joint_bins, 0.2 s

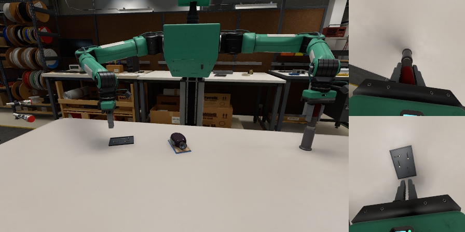R joints 69 57 -87 103 -105 78 -63, 555 -321 850, 0 0 -100, 94 34 0, 8. L joints 86 87 -102 104 -95 74 -147, 460 560 903, 0 1 -100, 26 -97 -1, 30. Torso joints 662. Base. Camera 1291 103 1170, -93 -16 -33, -17 99 0

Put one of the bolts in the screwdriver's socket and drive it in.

125 127 131 128 126 129 166 21 128 128 128 128 128 128 128 0 128 128 128 128
